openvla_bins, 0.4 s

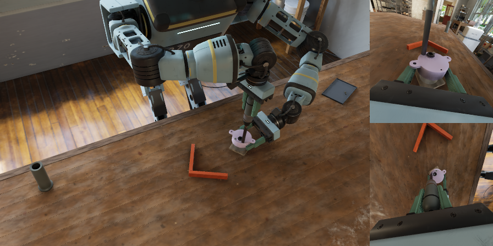R 207 -45 1085, -1 68 73, -59 -59 55, 30. L 212 61 1241, -87 48 -12, -45 -64 62, 68. Base. Camera 1727, 1 -70 -72

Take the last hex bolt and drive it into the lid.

139 101 116 128 128 128 1 128 128 128 128 128 128 143 128 128 128
